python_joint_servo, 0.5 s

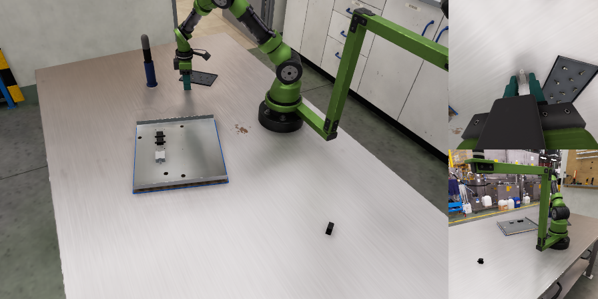R joints 30 39 -33 105 15 53 -72, 240 -345 23, 0 0 -100, -34 -94 0, 26. Camera 634 802 752, -33 -66 -67, -90 44 0
arm.servo_j([0.520, 0.674, -0.573, 1.831, 0.262, 0.919, -1.251])
arm.gripper.move(0.026)

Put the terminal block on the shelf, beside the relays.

arm.servo_j([0.527, 0.688, -0.562, 1.832, 0.274, 0.901, -1.256])
arm.gripper.move(0.019)
